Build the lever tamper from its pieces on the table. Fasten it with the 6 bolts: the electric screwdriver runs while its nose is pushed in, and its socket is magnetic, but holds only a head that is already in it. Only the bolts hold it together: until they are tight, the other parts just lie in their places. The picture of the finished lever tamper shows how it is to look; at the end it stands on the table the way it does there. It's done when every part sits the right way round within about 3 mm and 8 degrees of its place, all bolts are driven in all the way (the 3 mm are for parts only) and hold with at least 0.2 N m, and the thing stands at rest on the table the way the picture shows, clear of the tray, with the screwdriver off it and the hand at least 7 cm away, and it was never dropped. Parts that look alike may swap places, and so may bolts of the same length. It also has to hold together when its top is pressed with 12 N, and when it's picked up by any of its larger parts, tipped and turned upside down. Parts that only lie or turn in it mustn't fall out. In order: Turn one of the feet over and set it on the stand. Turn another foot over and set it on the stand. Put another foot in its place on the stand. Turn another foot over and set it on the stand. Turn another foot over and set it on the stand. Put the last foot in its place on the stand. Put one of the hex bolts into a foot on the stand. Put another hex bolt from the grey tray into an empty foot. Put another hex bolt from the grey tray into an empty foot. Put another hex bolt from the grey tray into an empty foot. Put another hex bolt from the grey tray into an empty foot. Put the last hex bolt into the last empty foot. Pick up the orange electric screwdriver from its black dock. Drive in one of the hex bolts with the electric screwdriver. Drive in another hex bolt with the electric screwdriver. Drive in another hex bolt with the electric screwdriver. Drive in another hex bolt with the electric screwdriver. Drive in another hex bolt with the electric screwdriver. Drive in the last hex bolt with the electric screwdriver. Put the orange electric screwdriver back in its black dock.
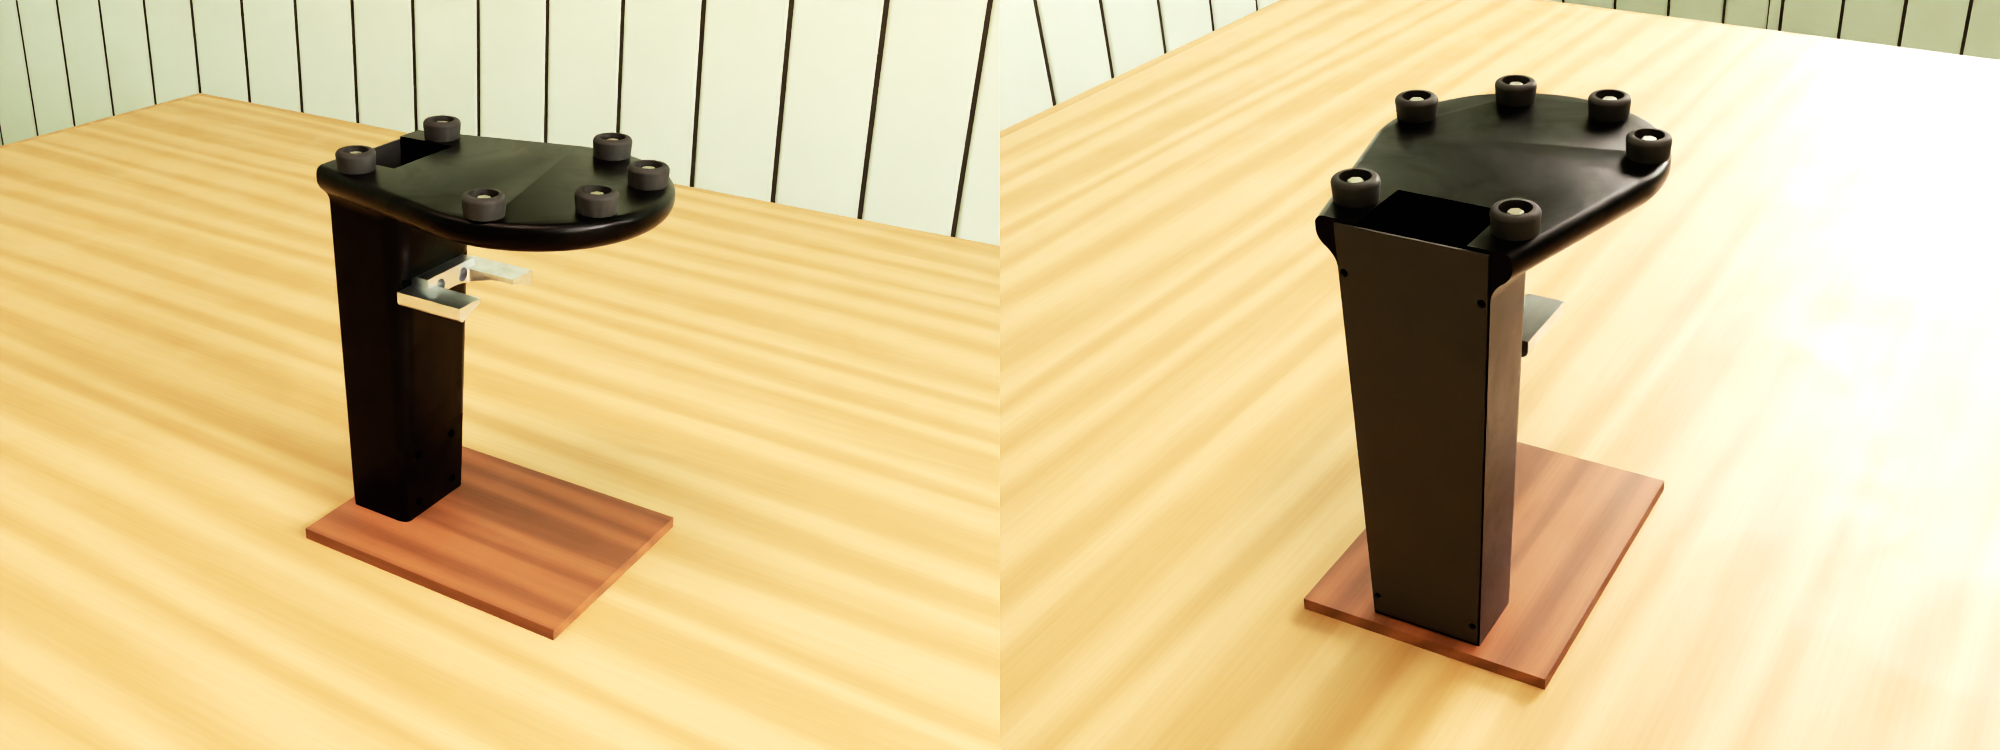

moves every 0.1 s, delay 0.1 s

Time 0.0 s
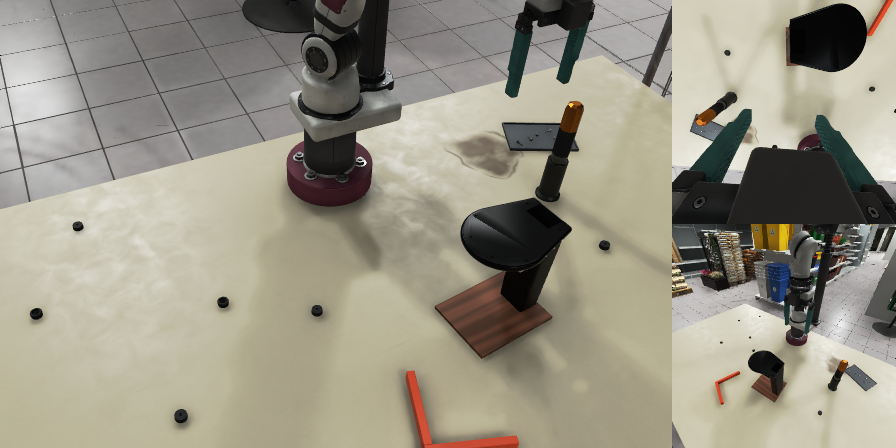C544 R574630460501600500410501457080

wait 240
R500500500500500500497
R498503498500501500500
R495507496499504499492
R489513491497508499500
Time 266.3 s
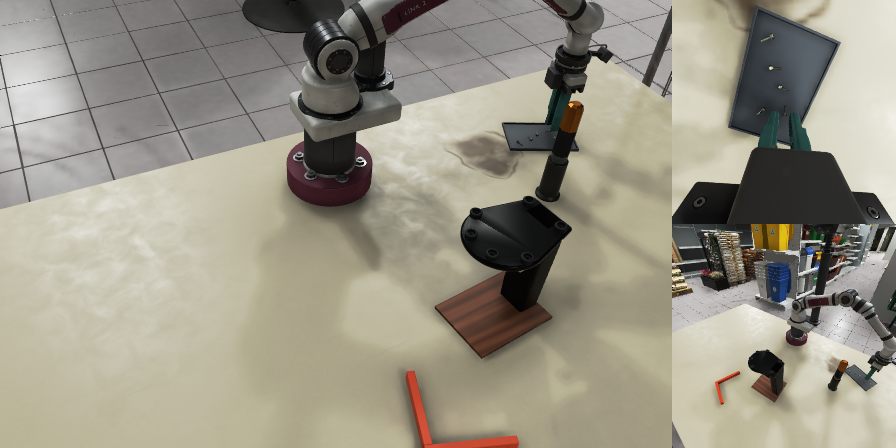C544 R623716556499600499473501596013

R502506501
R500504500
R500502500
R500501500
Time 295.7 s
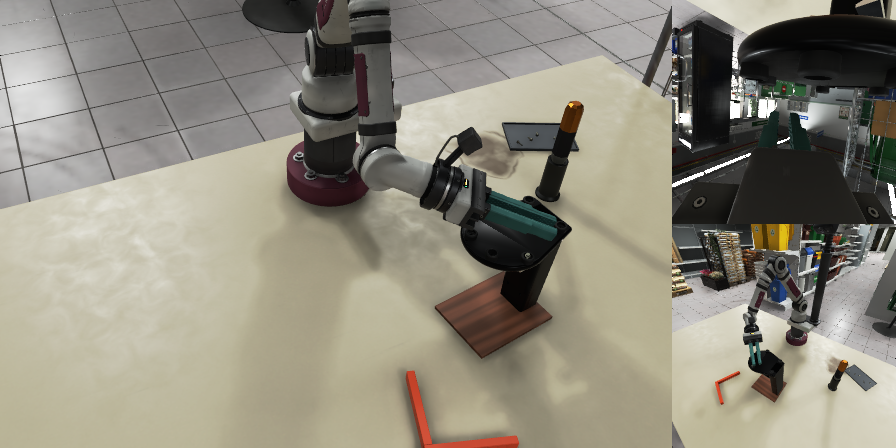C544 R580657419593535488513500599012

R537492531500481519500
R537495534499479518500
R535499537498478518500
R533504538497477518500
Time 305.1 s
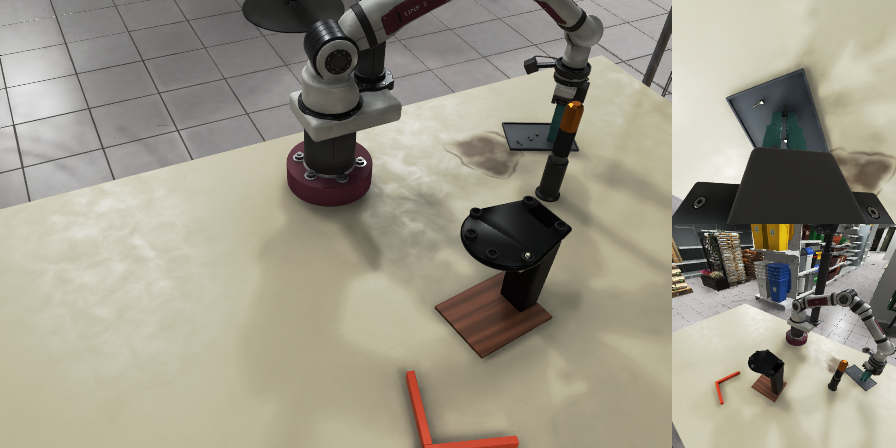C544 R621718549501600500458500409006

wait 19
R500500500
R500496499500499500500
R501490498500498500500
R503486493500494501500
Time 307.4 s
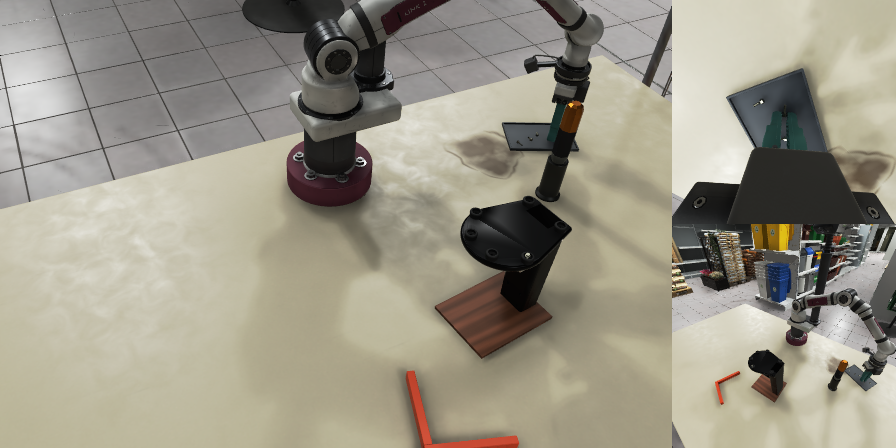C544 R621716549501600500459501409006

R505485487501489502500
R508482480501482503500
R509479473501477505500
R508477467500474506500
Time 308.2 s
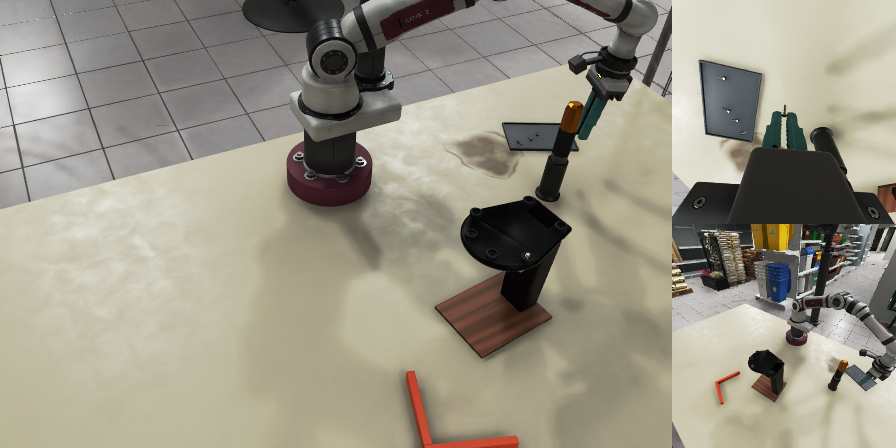C544 R627698524485599497525501403006

R497478453495473512500
R495479451493475513500
R493480451491476513500
R489480450489477513500
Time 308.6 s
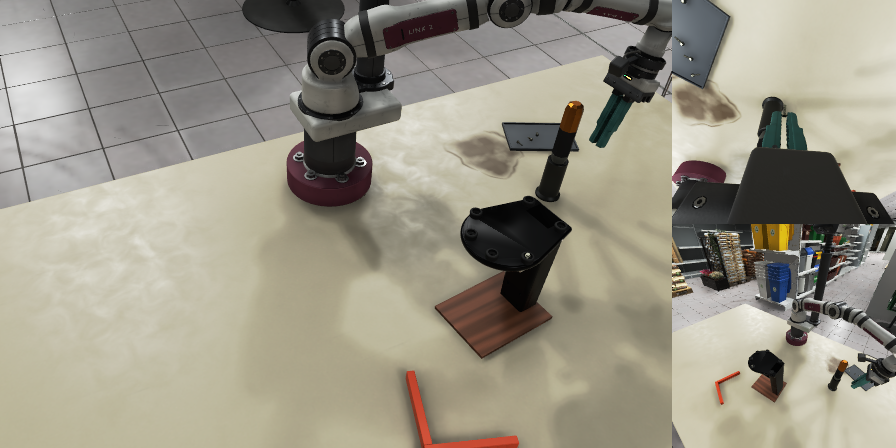C544 R626689506474595483556501417006

R486480450487479514500
R483480450485482514500
R480480451483483514500
R478479451481485514500
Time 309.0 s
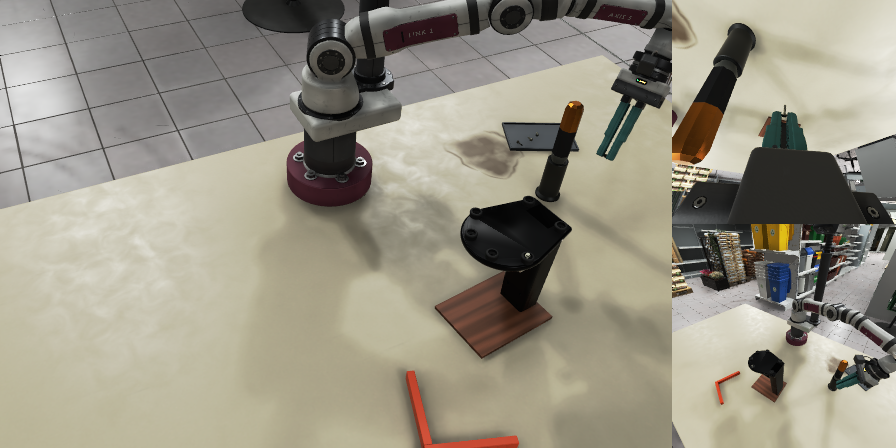C544 R619680481465581454580500440006

R476477452480487514500
R473475454479489513500
R470475458477492513500
R468475463476494513500
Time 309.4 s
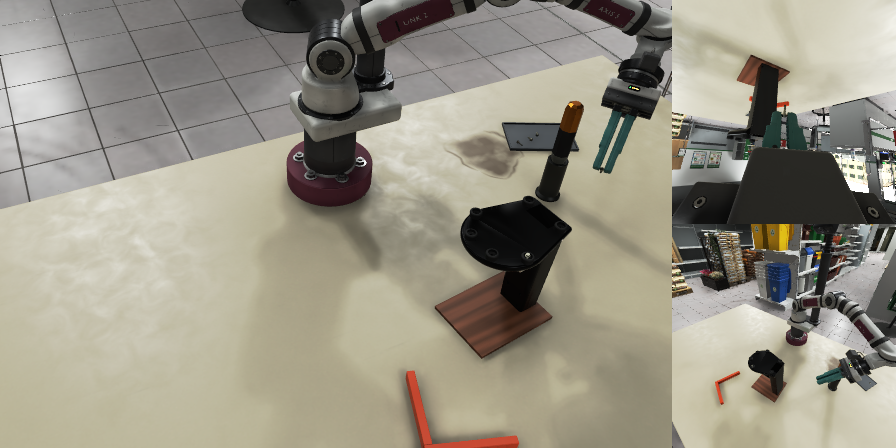C544 R608670461462556427589500454006

R469476468477496512500
R472480473480498511500
R477484479483500509500
R484489487487500506500
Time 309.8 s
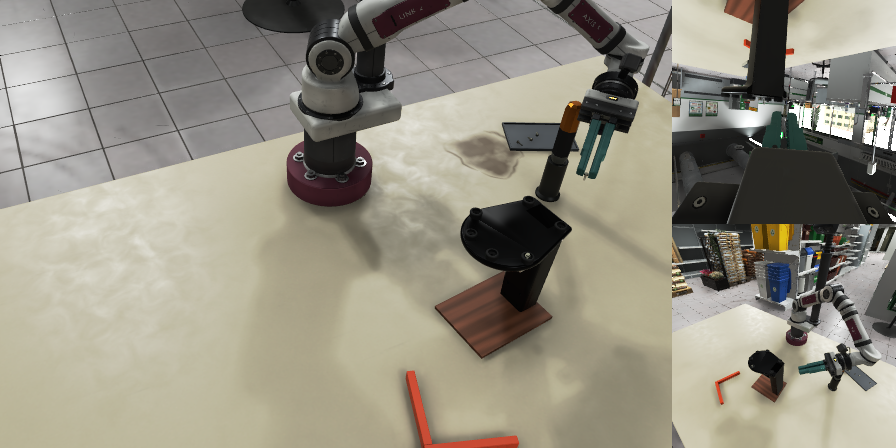C544 R596661449459527413590500457006

R490493492492500503500
R495497496496500502500
hold
hold
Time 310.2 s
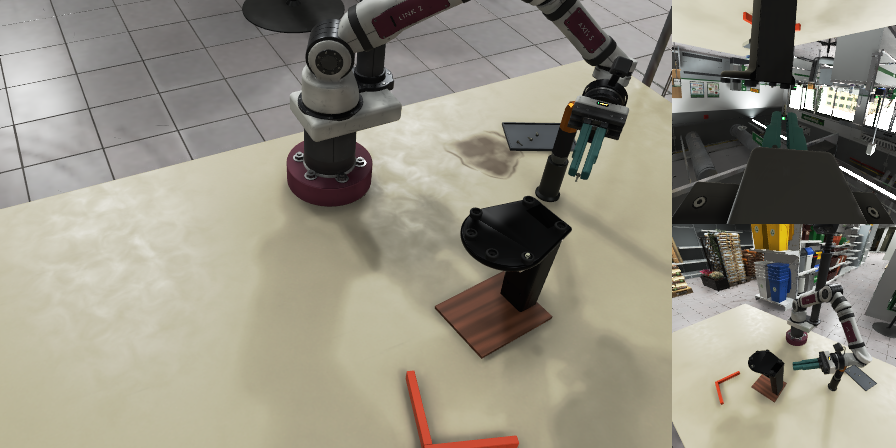C544 R593659447458518411590500457006

hold
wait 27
R499500498
R497500494
R493501488
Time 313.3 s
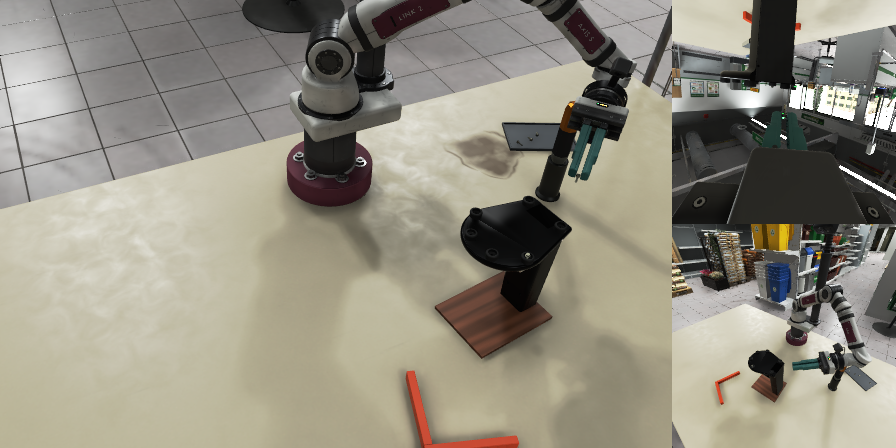C544 R593659446458518411590500457006

R489501480
R488501475
R487502472
R488502473
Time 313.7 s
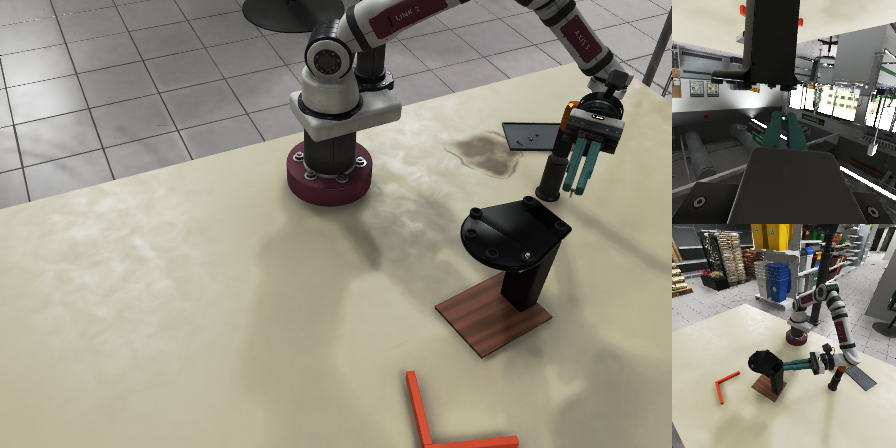C544 R588660436458518411590500457006

R489501475
R491502480
R495504489
R498506496
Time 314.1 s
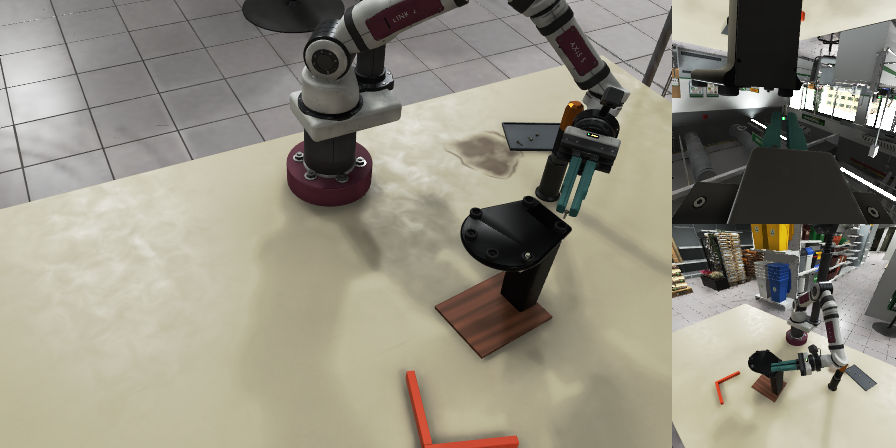C544 R584661427458518411590500457006

R499507499
R499506499
R500503500
hold
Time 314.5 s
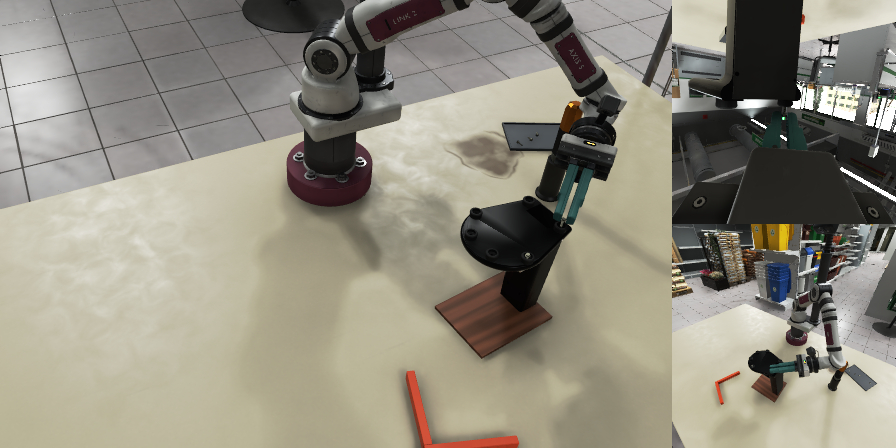C544 R584663427458518411590500457006

R500501500
R500501500
hold
R500501501
hold
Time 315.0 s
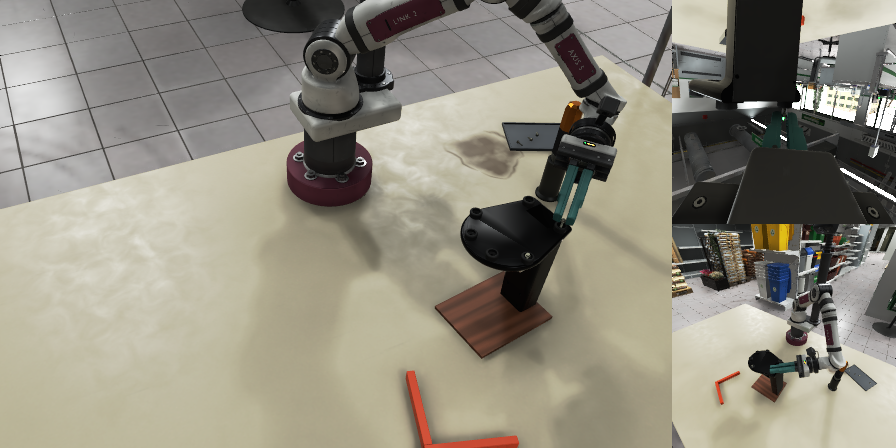C544 R584664427458518411590500457006

R500501500
R500501500
hold
hold
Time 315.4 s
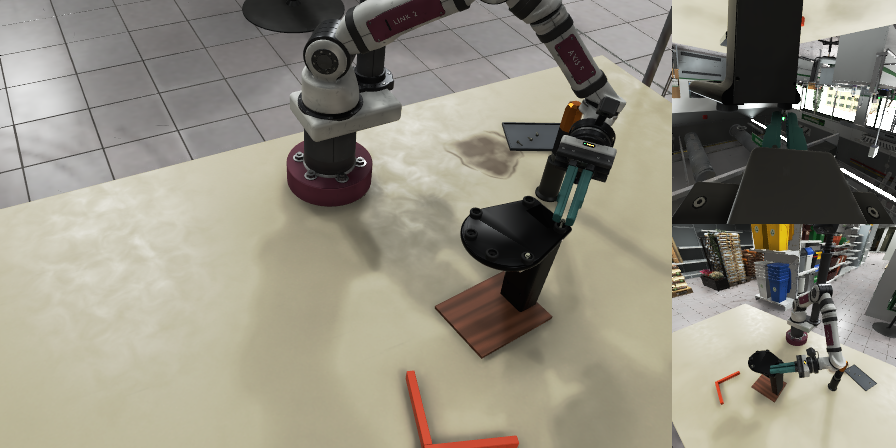C544 R584664427458518411590500457006

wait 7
R500501500
hold
R500501499
R500502499
hold
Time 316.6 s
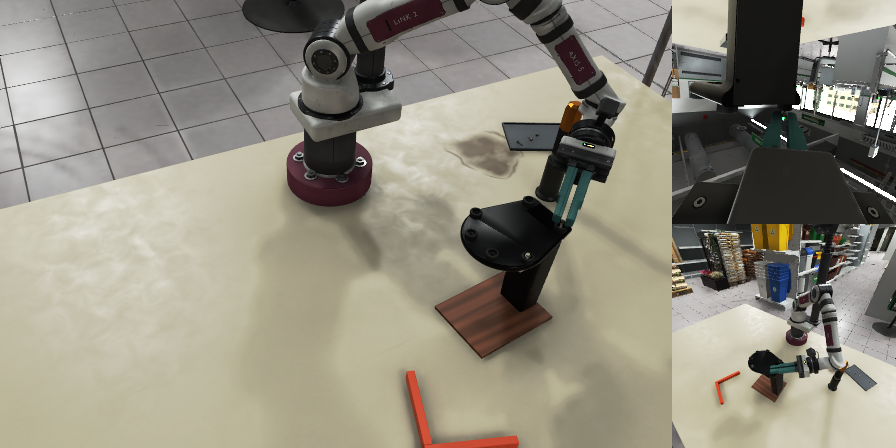C544 R584665427458518411590500457006

R500501500
hold
R500501500
hold
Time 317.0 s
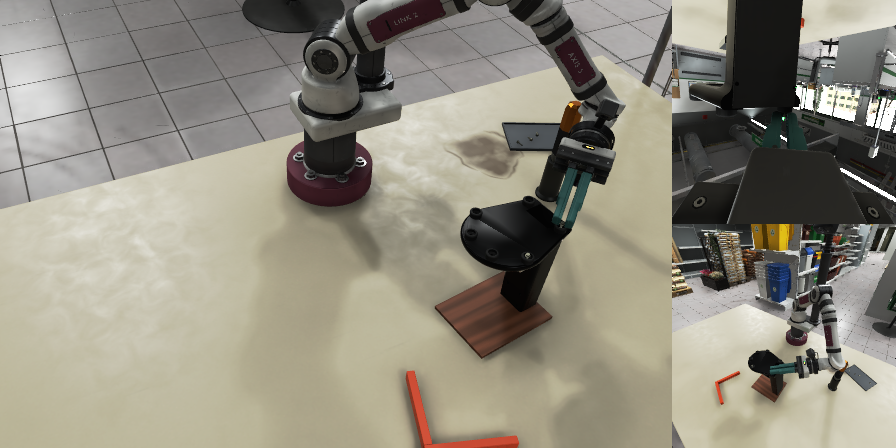C544 R584665427458518411590500457006

hold
hold
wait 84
R500500500500500500514
R500500500500500500506
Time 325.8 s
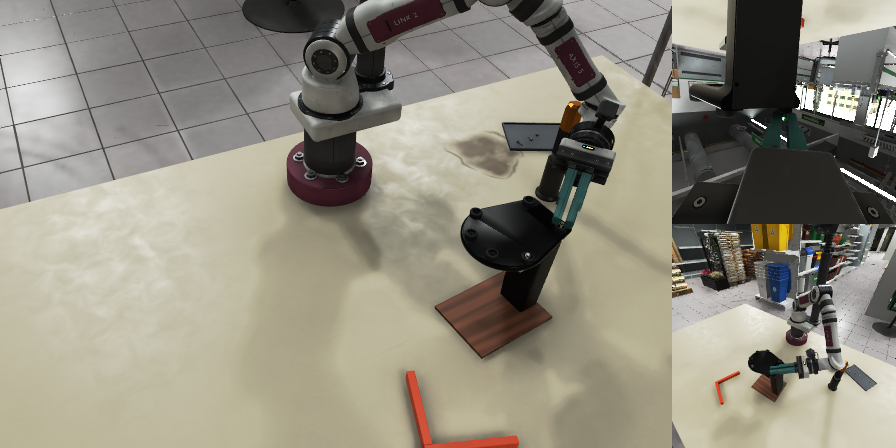C544 R584665427458518411590500457006

hold
hold
hold
hold
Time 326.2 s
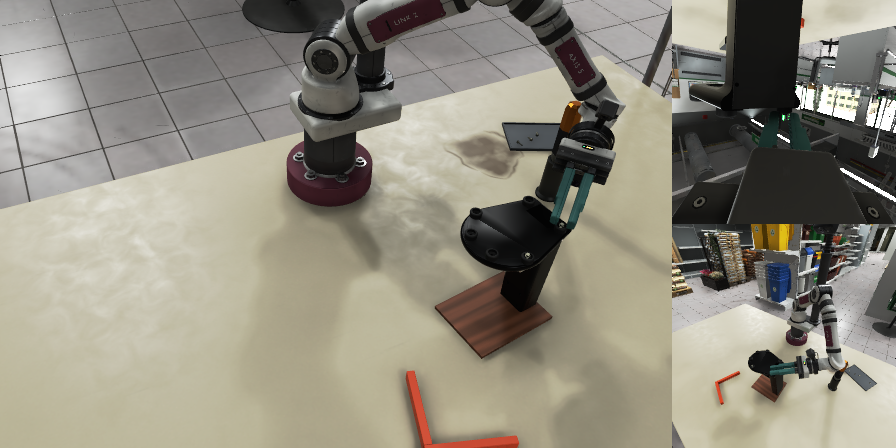C544 R584665427458518411590500457012

R500497500
R500492500
R500488505
R499486514501499499500
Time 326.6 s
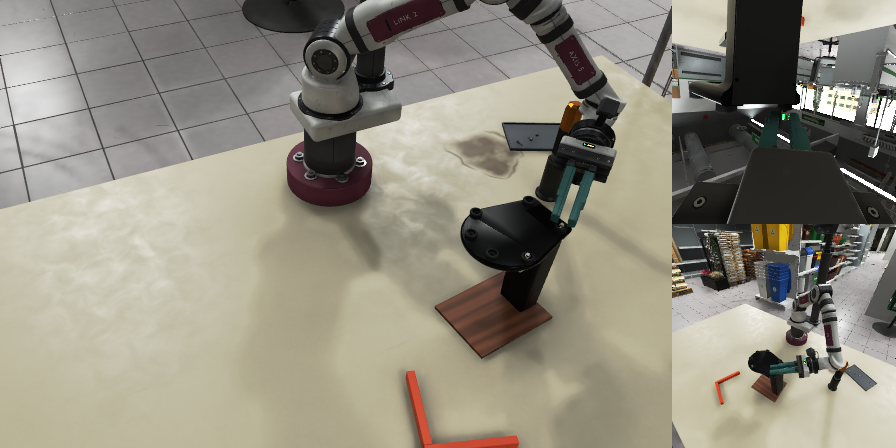C544 R584663427458518411590500457012

R498485525502498499500
R497483536503497499500
R496484544504496498500
R496486546504496498500
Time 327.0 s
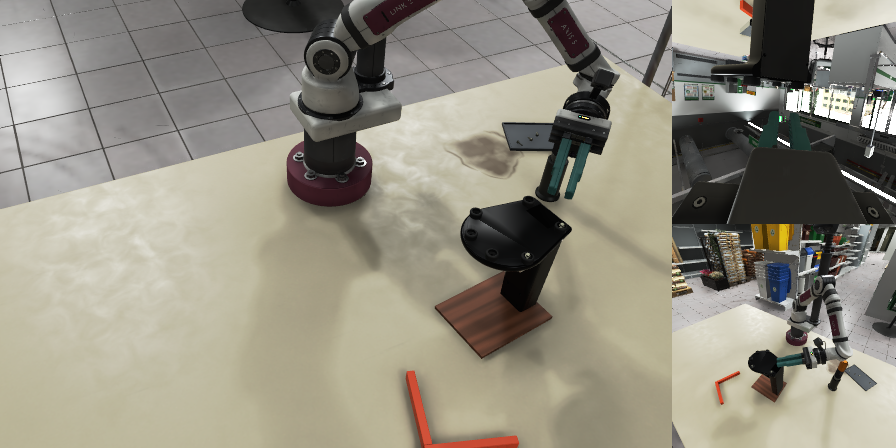C544 R583657437461522410592500460012

R495489547505497498500
R493494548507496498500
R493501549509495498500
R495509548510495497500
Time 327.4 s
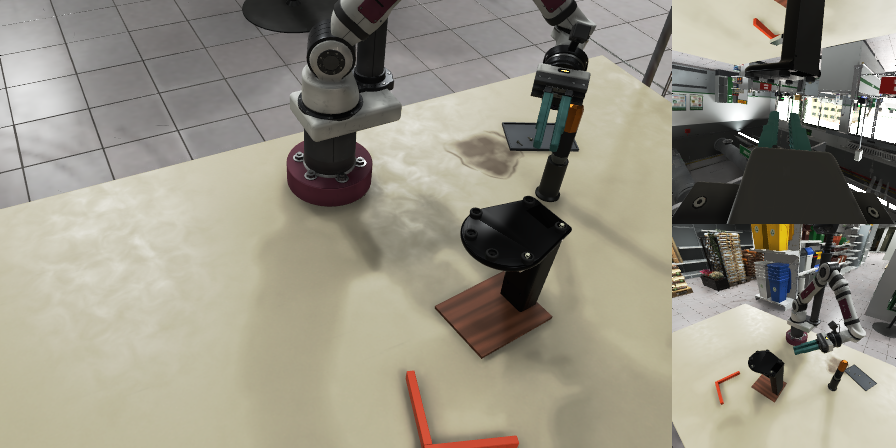C544 R580653460471531410595500469012

R496516547512494497500
R497522546514493497500
R500528544515493497500
R503533542516493497500
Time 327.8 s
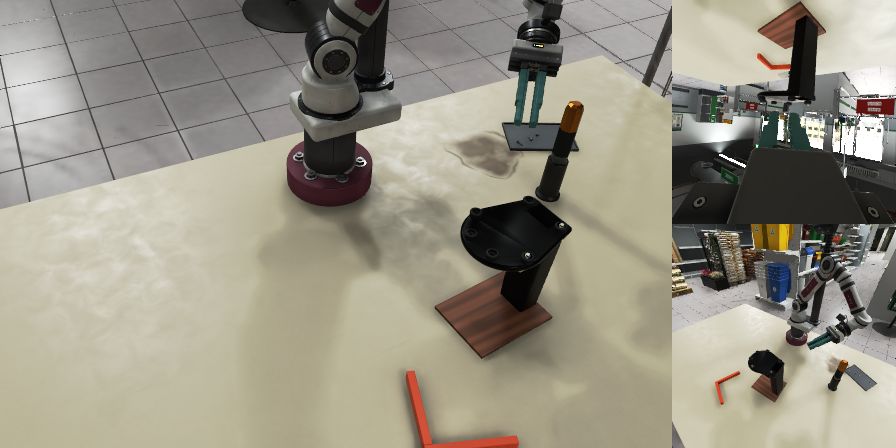C544 R578660481482548414598500479012

R506536540517492497500
R509538539519492497500
R512539537519492498500
R515540537519492499500
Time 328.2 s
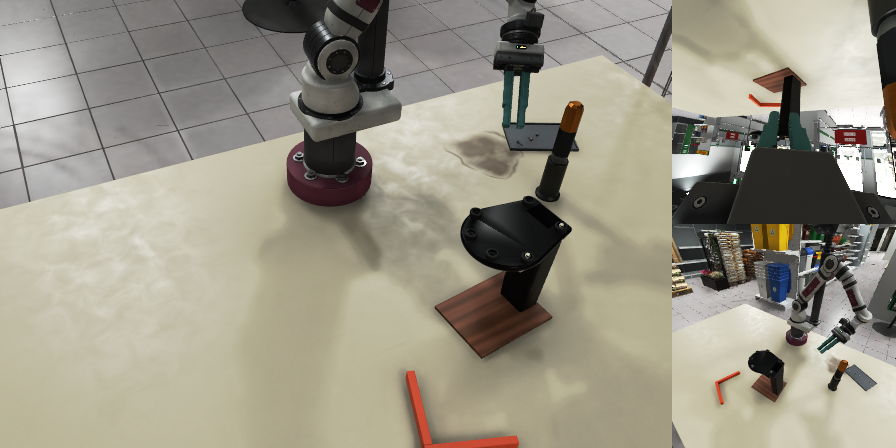C544 R581676498493567426600500491012

R518539537520492499500
R520537538520492499500
R521535538520492500500
R522534538521491500500
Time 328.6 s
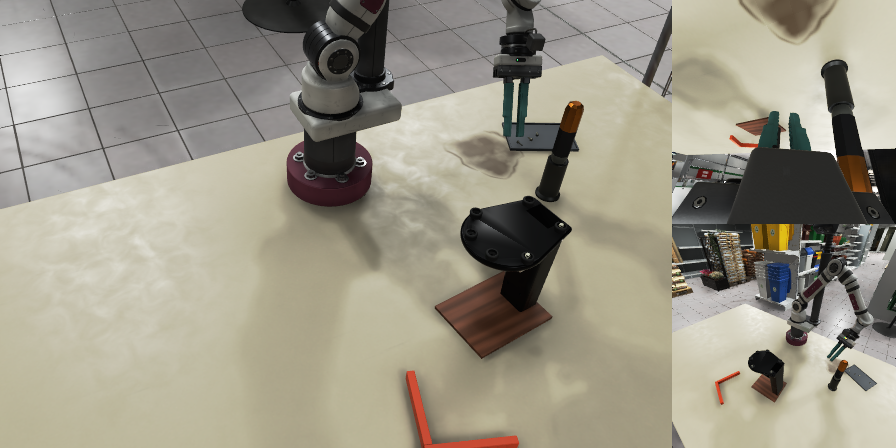C544 R588692514500584446600501503012

R523532539521491500500
R524528541521492501500
R524523542520492502500
R524521542519492502500
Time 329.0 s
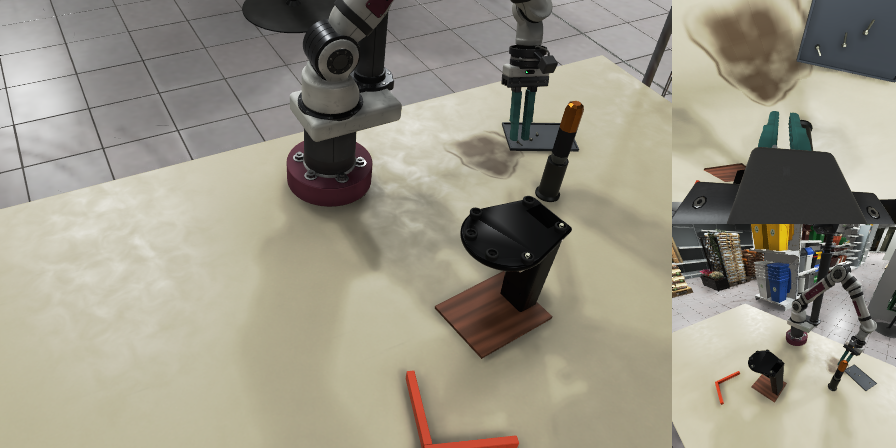C544 R598705531503596472599502515012

R522517540518493502500
R520513534516494502500
R515509526512496501500
R510506518509497500500
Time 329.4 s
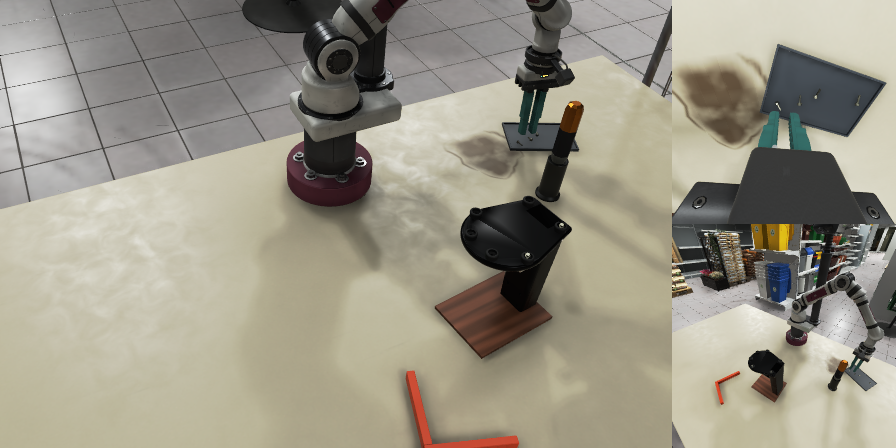C544 R606711547500600494597502525012

R505503510506498500500
R502501504
hold
hold
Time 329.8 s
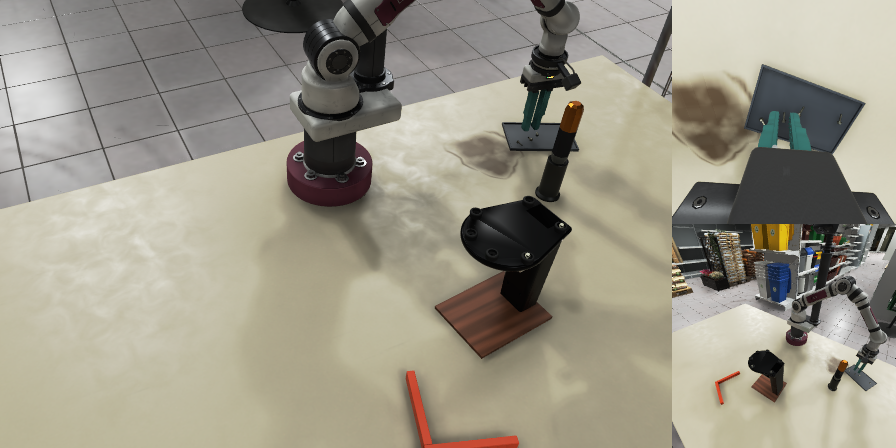C544 R608712550500600500596500527012

hold
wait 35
R501503496
R503506491
R503508488
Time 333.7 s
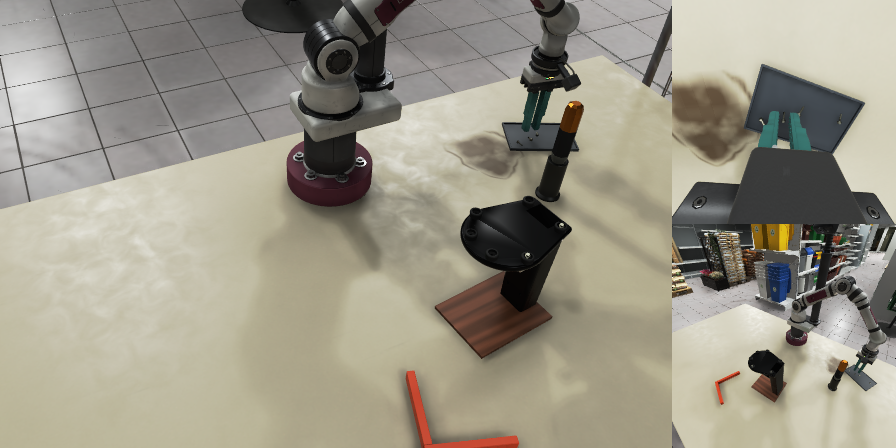C544 R608713549500600500596500527012

R503509489
R502508493
R501507497
R500505500
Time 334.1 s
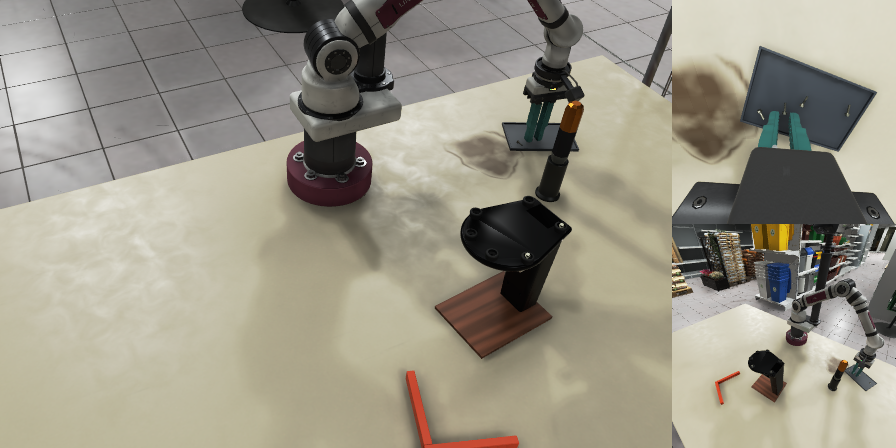C544 R609717545500600501596500527012

R499503500
hold
R500501500
R500501501
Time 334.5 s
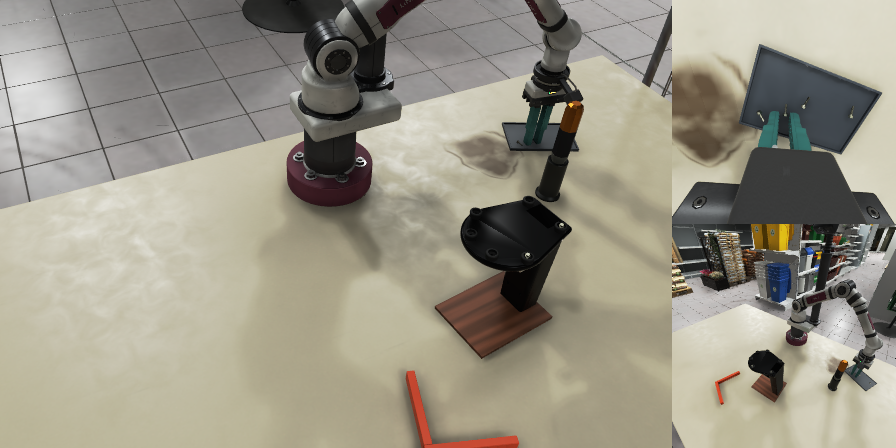C544 R609718545500600500596500527012

R500501501
hold
hold
R500501500500500500494
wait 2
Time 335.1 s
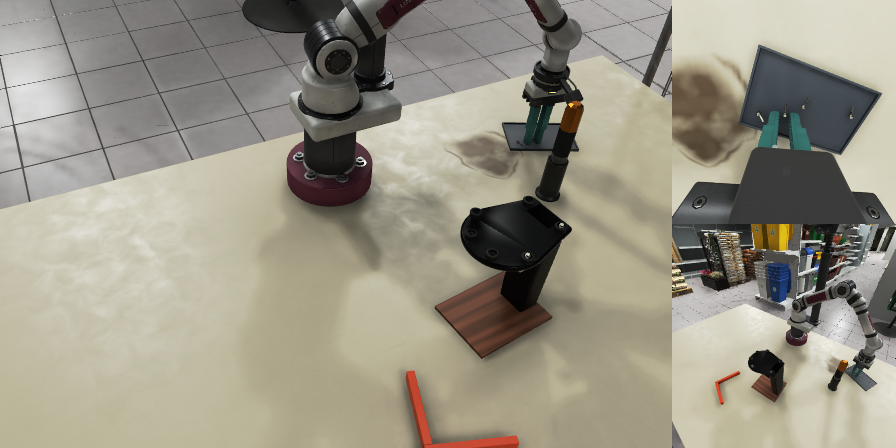C544 R609718545500600500596500527010

hold
hold
R500501500500500500497
hold
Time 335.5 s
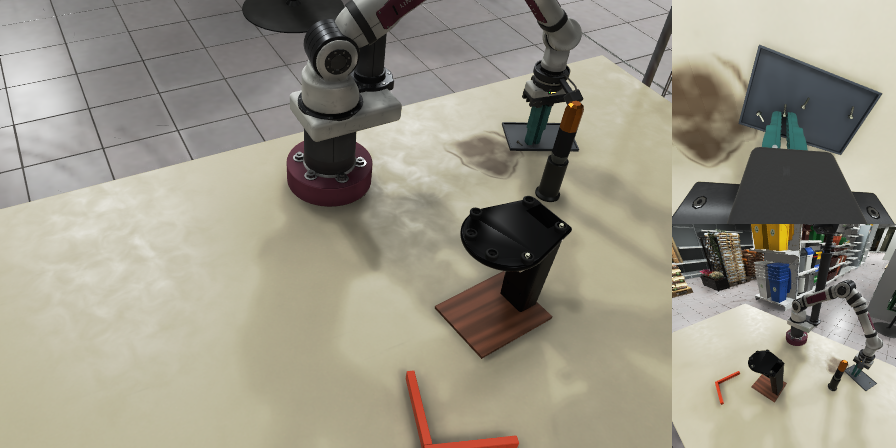C544 R609718546500600500596500527006

hold
hold
R500501500500500500505
hold
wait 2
